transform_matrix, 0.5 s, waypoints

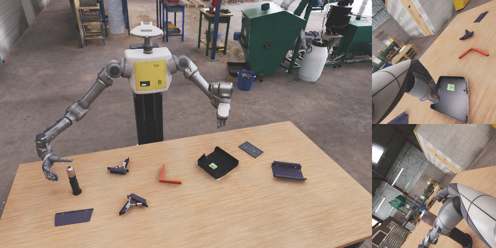R 645 -573 935, 51 86 3, 86 -51 2, 104, tips 9 -10 133, 25 112 135, 6 112 135, -11 113 131. L 613 323 1018, 0 0 -100, -90 43 0, 0, tips 19 -45 122, 20 -54 123, 7 -48 70, -11 -46 62. Base. Camera 1692 -245 1892, -77 25 -58, 29 96 4
right matrix: -0.031 0.862 0.505 0.645 -0.021 -0.506 0.862 -0.573 0.999 0.016 0.034 0.935; gripper: 0.104; thumb: 0.009 -0.010 0.133; index: 0.025 0.112 0.135; middle: 0.006 0.112 0.135; ring: -0.011 0.113 0.131
left matrix: -0.430 -0.903 0.001 0.613 -0.903 0.430 0.002 0.323 -0.003 0.000 -1.000 1.018; gripper: 0.000; thumb: 0.019 -0.045 0.122; index: 0.020 -0.054 0.123; middle: 0.007 -0.048 0.070; ring: -0.011 -0.046 0.062
base: 0.000 0.000 0.000

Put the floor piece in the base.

right matrix: -0.032 0.863 0.505 0.646 -0.021 -0.506 0.863 -0.571 0.999 0.017 0.034 1.054
left matrix: -0.430 -0.903 0.002 0.613 -0.903 0.430 0.001 0.323 -0.002 -0.001 -1.000 1.018; thumb: 0.019 -0.049 0.121; index: 0.021 -0.051 0.121; ring: -0.011 -0.046 0.061
